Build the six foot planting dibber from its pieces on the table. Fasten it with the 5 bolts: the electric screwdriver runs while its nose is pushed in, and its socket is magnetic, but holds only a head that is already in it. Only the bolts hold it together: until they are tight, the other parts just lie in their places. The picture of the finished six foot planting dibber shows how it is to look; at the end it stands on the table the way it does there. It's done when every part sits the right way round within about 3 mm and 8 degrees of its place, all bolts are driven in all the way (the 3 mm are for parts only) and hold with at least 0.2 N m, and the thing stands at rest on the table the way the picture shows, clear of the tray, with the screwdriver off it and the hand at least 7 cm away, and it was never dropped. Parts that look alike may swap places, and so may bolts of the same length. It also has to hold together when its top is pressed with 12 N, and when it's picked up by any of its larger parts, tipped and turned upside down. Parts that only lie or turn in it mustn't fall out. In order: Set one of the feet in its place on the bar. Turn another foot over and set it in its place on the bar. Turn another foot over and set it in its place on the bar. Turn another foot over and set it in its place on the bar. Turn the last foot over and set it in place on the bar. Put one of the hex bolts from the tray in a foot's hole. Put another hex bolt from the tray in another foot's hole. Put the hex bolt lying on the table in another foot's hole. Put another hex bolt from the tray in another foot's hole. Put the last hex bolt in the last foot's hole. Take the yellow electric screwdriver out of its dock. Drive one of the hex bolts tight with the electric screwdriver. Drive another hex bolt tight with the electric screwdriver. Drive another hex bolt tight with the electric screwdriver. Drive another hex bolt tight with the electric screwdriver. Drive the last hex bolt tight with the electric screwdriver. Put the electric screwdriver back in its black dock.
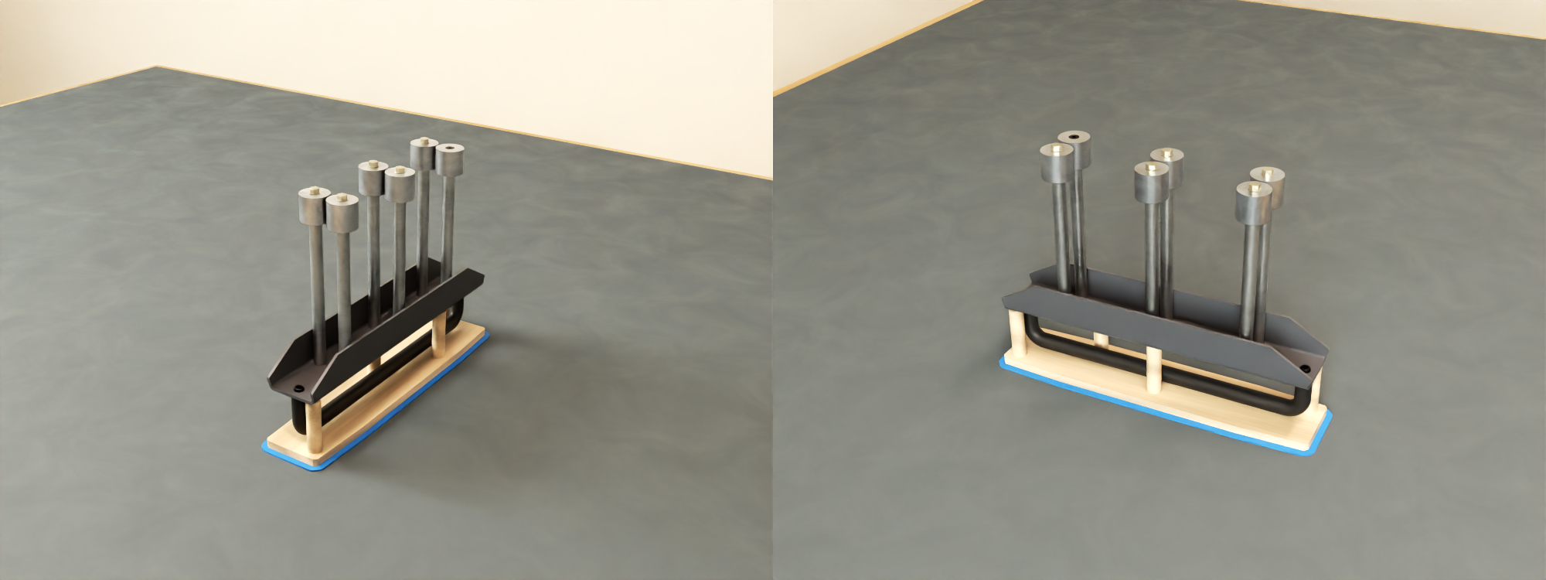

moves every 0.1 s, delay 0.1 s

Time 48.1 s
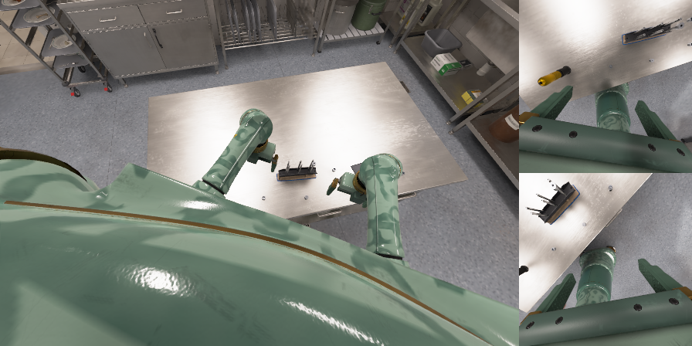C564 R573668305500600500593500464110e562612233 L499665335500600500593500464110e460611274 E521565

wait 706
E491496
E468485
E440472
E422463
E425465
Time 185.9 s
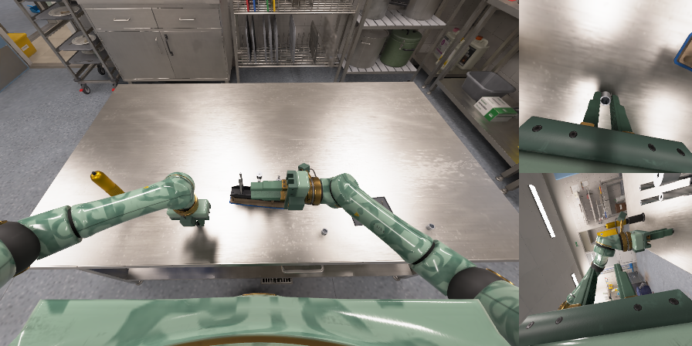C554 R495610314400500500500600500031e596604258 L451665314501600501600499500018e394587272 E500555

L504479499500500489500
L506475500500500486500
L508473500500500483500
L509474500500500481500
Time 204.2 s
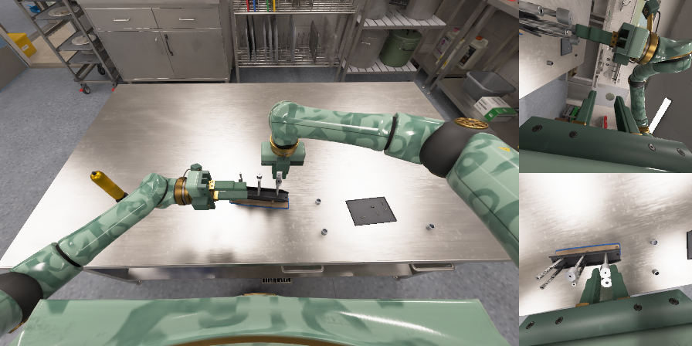C554 R515632338499600500600501500018e579563305 L493610313600500501500400500033e397600255 E500555

R500501500
hold
hold
hold
hold
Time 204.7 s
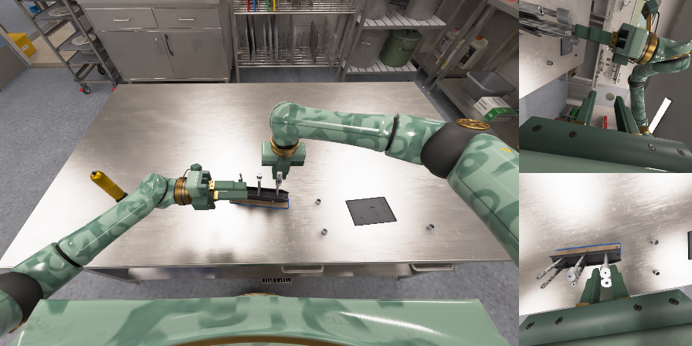C554 R515632338499600500600501500018e579563305 L493610313600500501500400500033e397600255 E500555

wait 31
R500500499500500500514
R500500499500500500510
hold
R500499500
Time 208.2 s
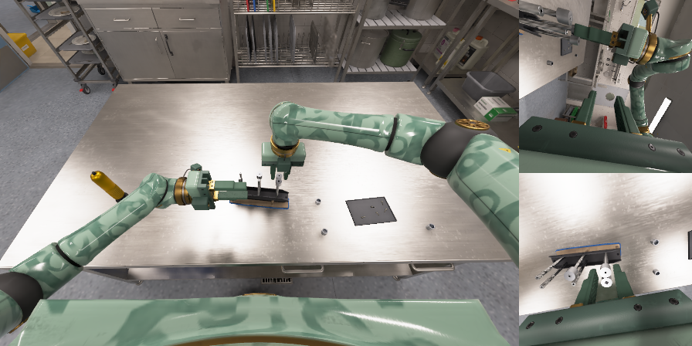C554 R515632338499600500600501500028e579563305 L493610313600500501500400500033e397600255 E500555

hold
R500496500
R502492500
R506487499
R512484498500500500505
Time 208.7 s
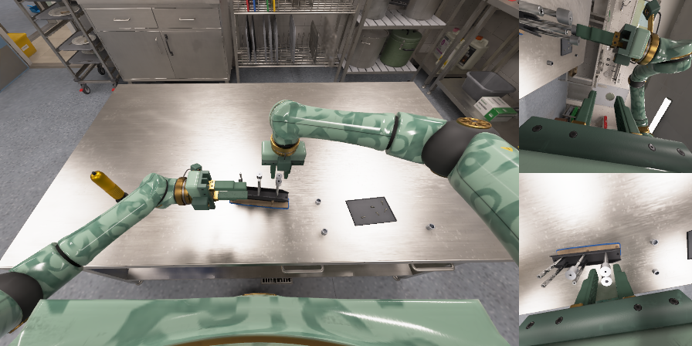C554 R516629338499600500600501500028e581562305 L493610313600500501500400500033e397600255 E500555

R521487498
R530494498
R536508497
R540521497
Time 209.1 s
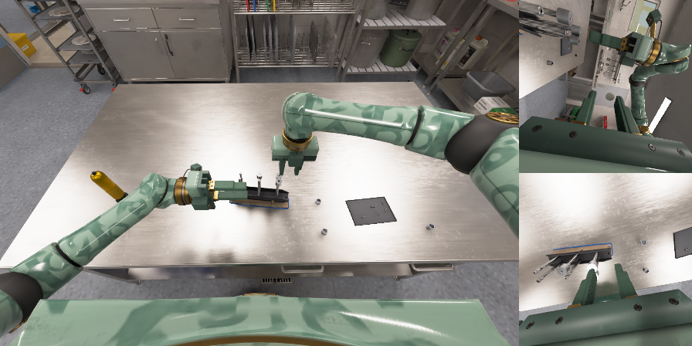C554 R525626338498600500600502500033e591560302 L493610313600500501500400500033e397600255 E500555

R540532497
R539537498500500499504
R535541497
R532543496500500499497
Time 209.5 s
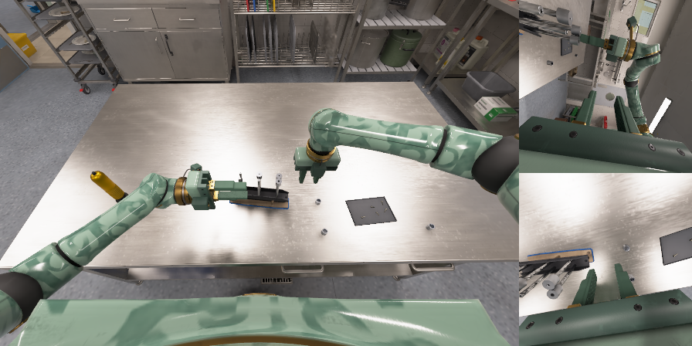C554 R542639337499600500600501500037e600567295 L493610313600500501500400500033e397600255 E500555

R527542496
R522538498
R514531499
R507525499
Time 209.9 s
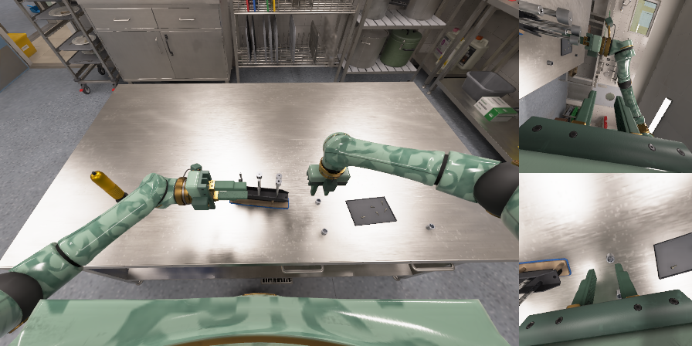C554 R552657336500600499600500500034e601574290 L493610313600500501500400500033e397600255 E500555

R502516500
R501509499
hold
hold
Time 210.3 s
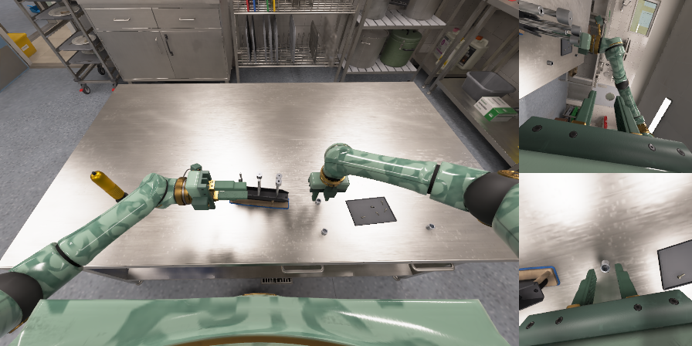C554 R553663336500600500600500500034e600576290 L493610313600500501500400500033e397600255 E500555

R500500500
hold
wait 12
R500501500
R499504500
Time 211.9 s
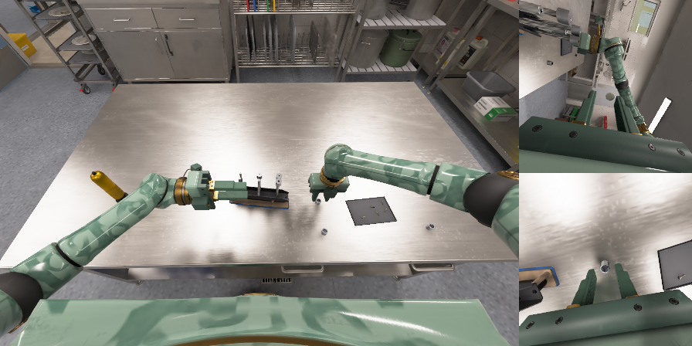C554 R553663336500600500600500500034e600576290 L493610313600500501500400500033e397600255 E500555

R499507500
R499508499
R499507499
R499505499
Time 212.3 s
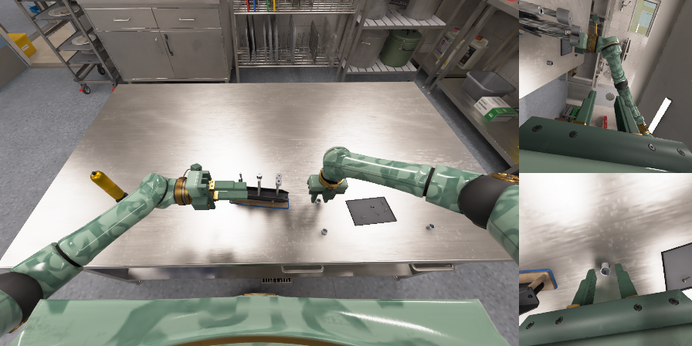C554 R553667336500600500600500500034e599578289 L493610313600500501500400500033e397600255 E500555

hold
hold
R500500500500500500466
hold
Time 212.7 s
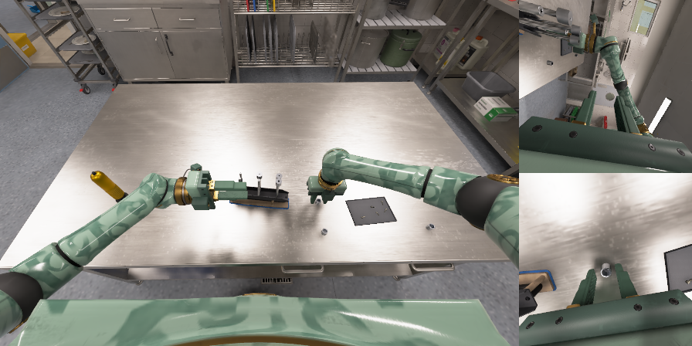C554 R553667336500600500600500500020e598578289 L493610313600500501500400500033e397600255 E500555

hold
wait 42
R500499499
R500496499500500501500
R500492499500500502500
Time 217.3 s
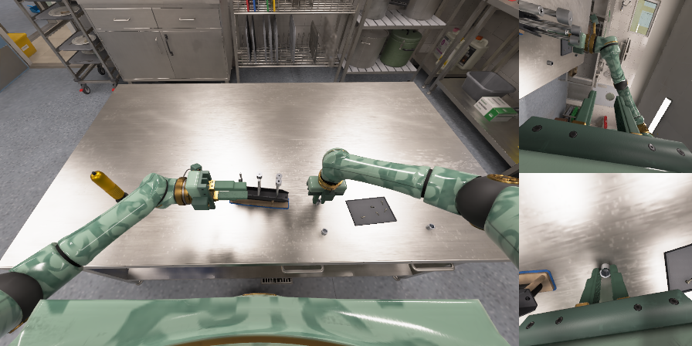C554 R553666335499600500600501500018e599578289 L493610313600500501500400500033e397600255 E500555

R498485499500500505500
R495480499500500508500
R491476497500500512500
R488474494500500516500
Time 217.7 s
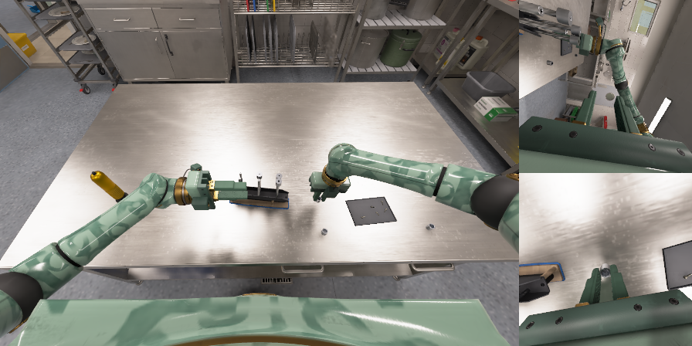C554 R551659335489599500599511500018e604575287 L493610313600500501500400500033e397600255 E500555

R486471492500500519500
R484471491500500520500
R483472490500500520500
R481474488499500520500
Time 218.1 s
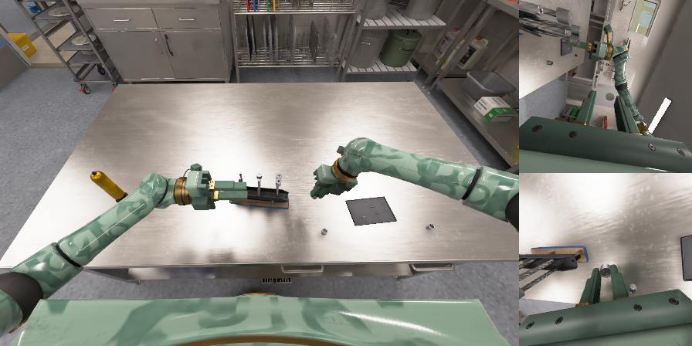C554 R544646331459591500591541500018e613573281 L493610313600500501500400500033e397600255 E500555

R480474488499500521500
R479475488500500521500
R478474488500500520500
R476474487500500520500
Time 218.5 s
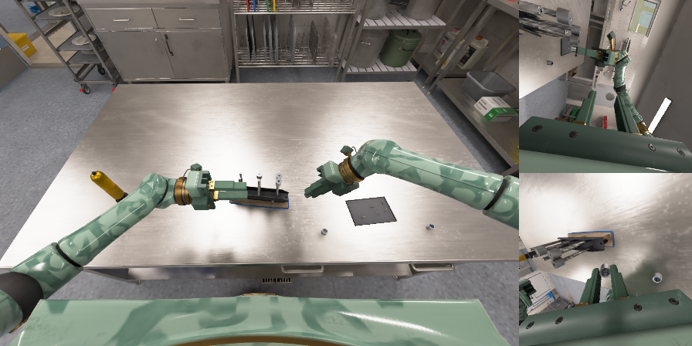C554 R534635326435576500576565500018e618573275 L493610313600500501500400500033e397600255 E500555

R476475487500500521500
R477477487500500521500
R477477487500500521500
R477477488500500520500
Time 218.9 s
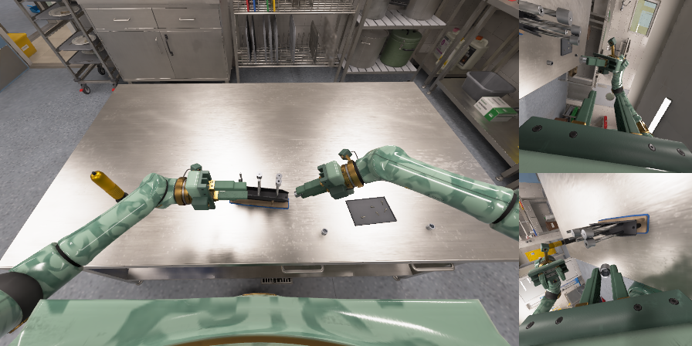C554 R526626321418557500557582500018e619577269 L493610313600500501500400500033e397600255 E500555

R475477488500500520500
R473478489500500520500
R473480490500500521500
R474482491500500520500
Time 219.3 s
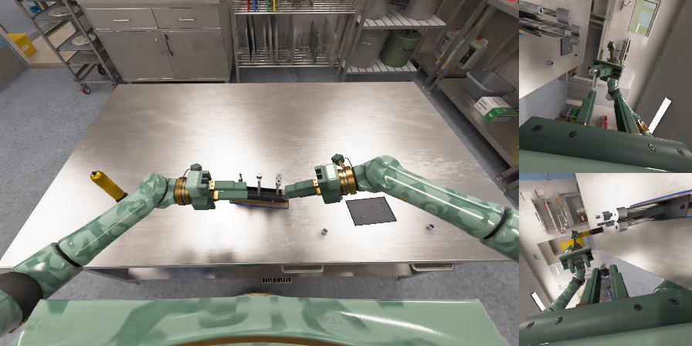C554 R516617317405531500531595500018e616584265 L493610313600500501500400500033e397600255 E500555

R474484492500500520500
R474486493500500518500
R476489494499500515500
R481492496500500511500
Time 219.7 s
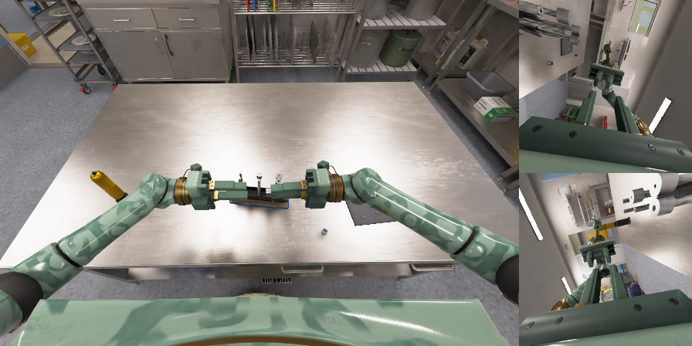C554 R505611314400506500506600500018e608595261 L493610313600500501500400500033e397600255 E500555

R486496498500500507500e484516494
R491498499500500504500
R495500500
hold
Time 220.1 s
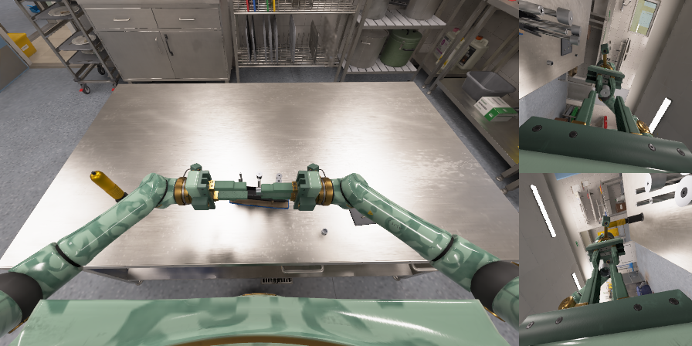C554 R501610314400499500499600500018e603599259 L493609313600500501500400500033e397599255 E500555

hold
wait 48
L502499500500499500500
L505499500500498500500
L509500499500497500500
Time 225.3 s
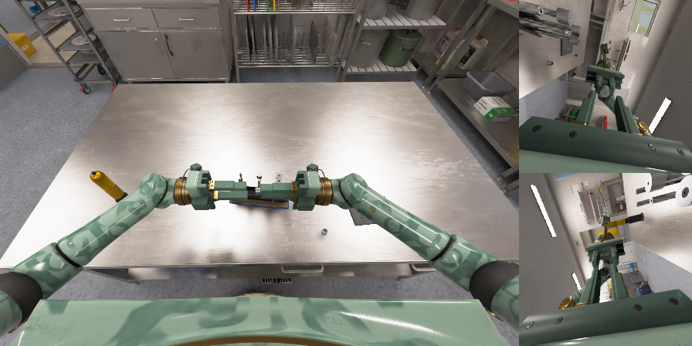C554 R501610314400499500499600500018e603599260 L493609313600500501500400500033e397600254 E500555

L512500499500497500500
L512501499500497500500
L510500499500497500500
L507500499
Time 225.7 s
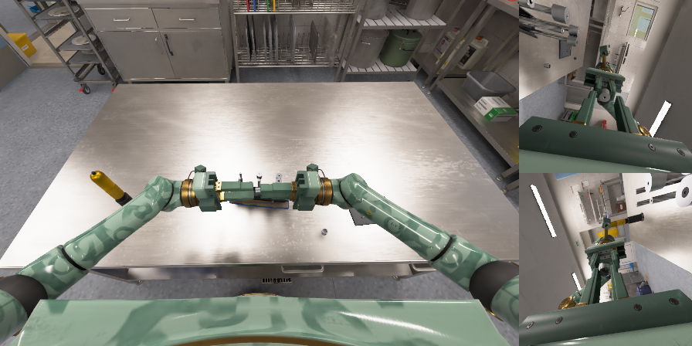C554 R501610314400499500499600500018e603599260 L498610313600500506500400500033e399602253 E500555

L504500500
hold
hold
L500499500500500500467
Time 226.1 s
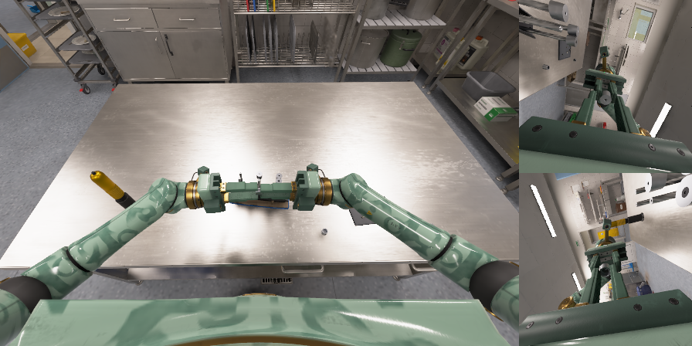C554 R501610314400499500499600500018e603599260 L499610313600500507500400500033e400602254 E500555

hold
hold
hold
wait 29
R500500499500500500515
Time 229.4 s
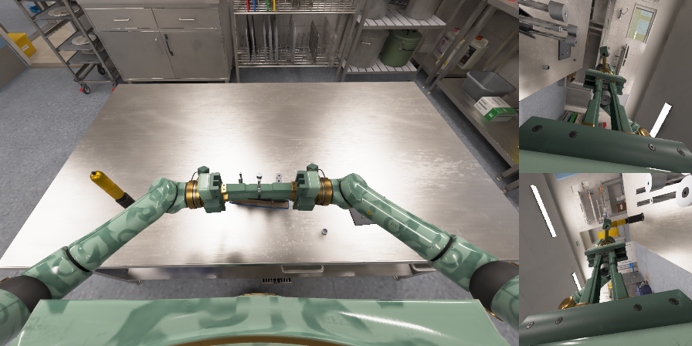C554 R501610314400499500499600500018e603599260 L499610313600500507500400500018e400602254 E500555

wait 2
R500499500
hold
R503500500 L498500499500500501500
R507501500500500499500 L495501499500500502500
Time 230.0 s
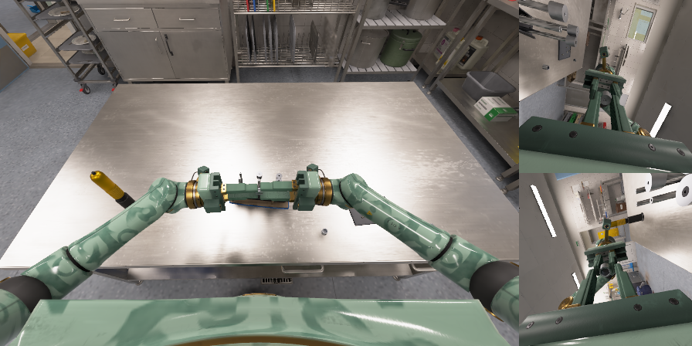C554 R501610313400499500499600500033e603599259 L499610313600500507500400500018e400602254 E500555

R513502499500500496500 L491501501500500505500
R518503499500500492500 L489502503500500509500
R522505499500500488500 L490502505499500513500
R525508499500500485500 L490503507499500516500
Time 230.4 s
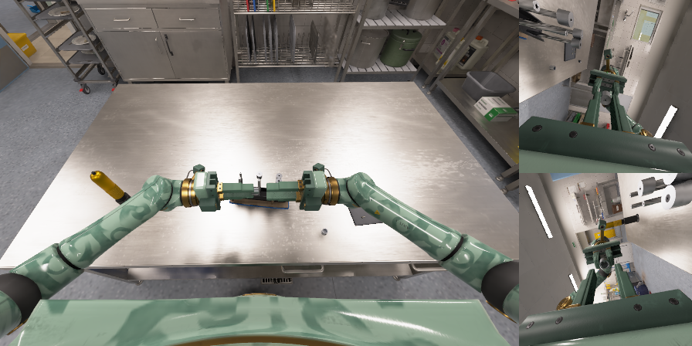C554 R507611313400507500507600500033e610594259 L496610314599510507510400500018e394597256 E500555

R526511498500500482500 L490503509499500518500
R526514497500500480500 L491503511499500519500
R526517497500500480500 L493503513499500520500
R526520497500500480500 L495503514499500520500
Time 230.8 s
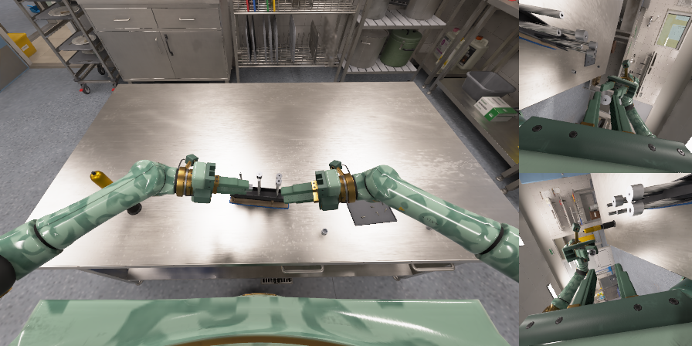C554 R518616313405533500533595499033e620583261 L492612318594535506535406502018e388586267 E500555

R526522497500500480500 L495503515499500520500
R526521496500499480500 L495503515498500520500
R524521496500499480500 L494504515498500520500
R523522496500500479500 L495503515499500520500
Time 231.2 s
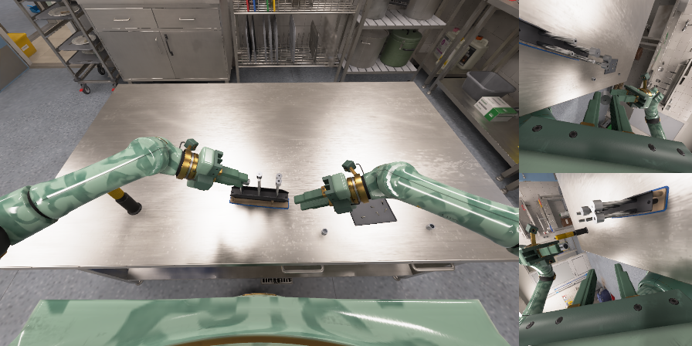C554 R528625311418558500558582500033e624575262 L491613324580560505560420504018e390577278 E500555

R523522497500500479500 L497503515499500520500
R524522497500500479504 L498503515499500520500
R523523497500500480500 L498504515499500520500
R522524497500500480497 L498504515499500520500
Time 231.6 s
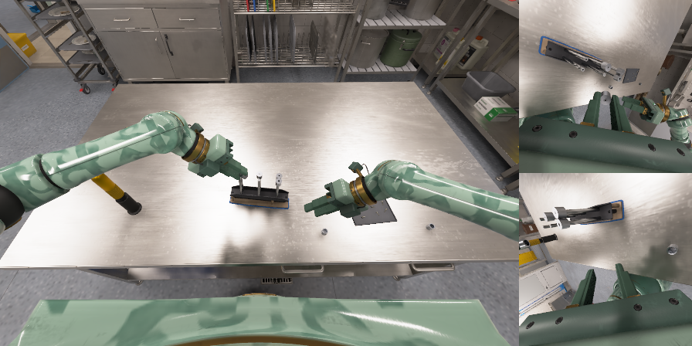C554 R539636310442581500581558500037e625572264 L489616331557582504582443505018e397570289 E500555

R520525498500500480500 L498505514499500520500
R519525498500500479500 L497505513499500520500
R518526498500500479500 L496506512499500520500
R516526498500500480500 L496507512499500520500
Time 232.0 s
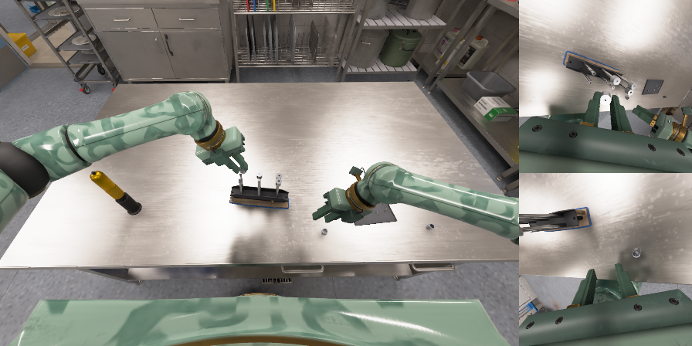C554 R546646309464593500593536500034e622574268 L489618336535594502593465506018e408564299 E500555

R514526497500500481500 L497509510499500519500
R512526496499500481500 L497510509500500518500
R509523496500499484500 L497511506500500515500
R507520498500499488500 L497511504500500512500
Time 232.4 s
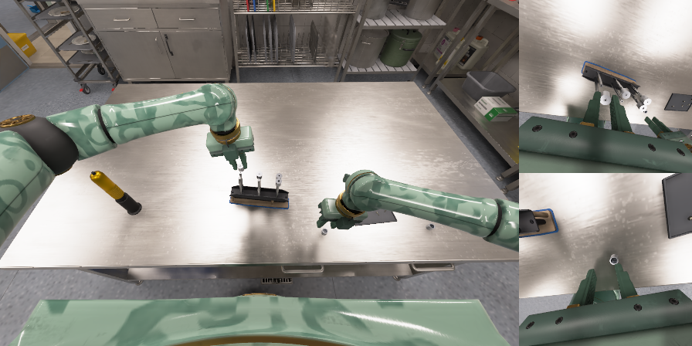C554 R552658308492600500600508500034e615579273 L487623341507600501600493506018e420559305 E500555

R505515499500500493500 L498509501500500508500
R503509500500500496500 L499505499500500504500
R501504500 L499502499
hold
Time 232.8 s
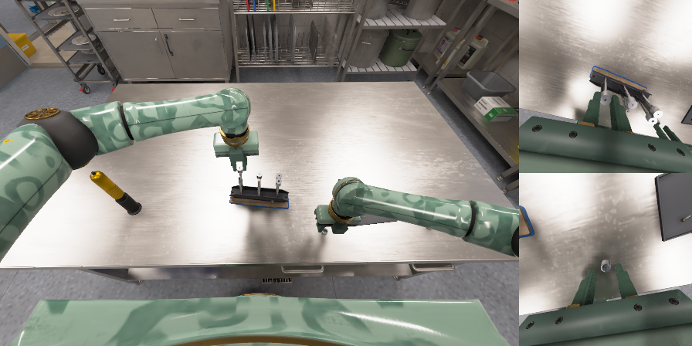C554 R554663308500600500600500500034e612581274 L487626341499600500600501506018e423559306 E500555

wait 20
L500500499
hold
L500502499
L500505500
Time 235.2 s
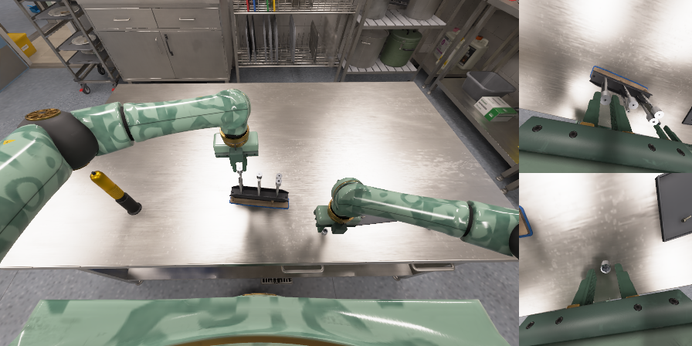C554 R554663308500600500600500500034e612581274 L487626341499600500600501506018e423560306 E500555

L500507500
L500508500
L500508500
L500507499
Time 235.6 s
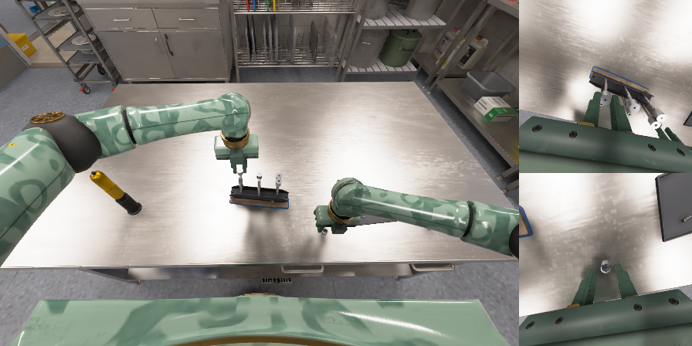C554 R554663308500600500600500500034e612581274 L487630341499600500600501506018e424562306 E500555

L500505499
hold
hold
hold
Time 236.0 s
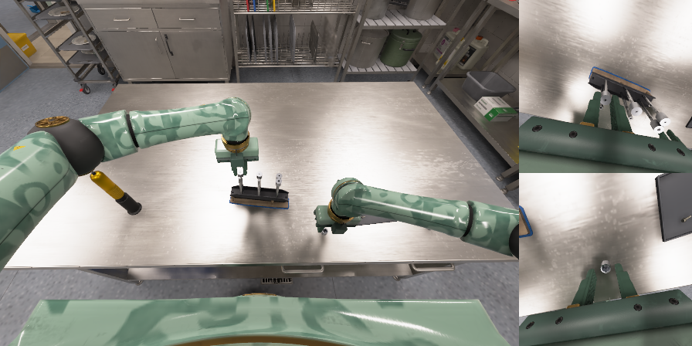C554 R554663308500600500600500500034e612581274 L487631341499600500600501506018e424563306 E500555

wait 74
L500500500500500500515
L500500500500500500510
hold
hold
hold
hold
R500500499 L500499499
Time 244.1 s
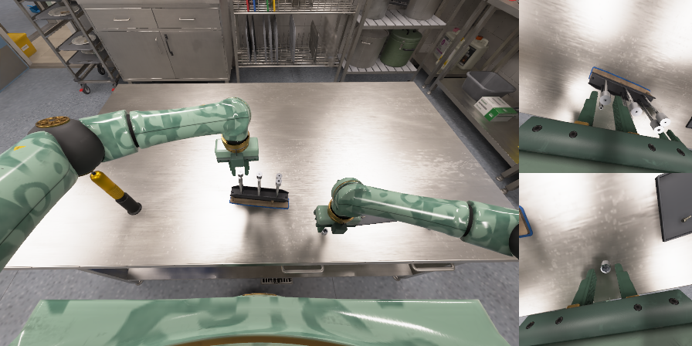C554 R554663308500600500600500500034e612581274 L487631341499600500600501506028e424563305 E500555

R500502499 L500495500
R501505499 L500490500500500499500
R500508500 L500486500500500497500
R500508500 L502484499500500493500
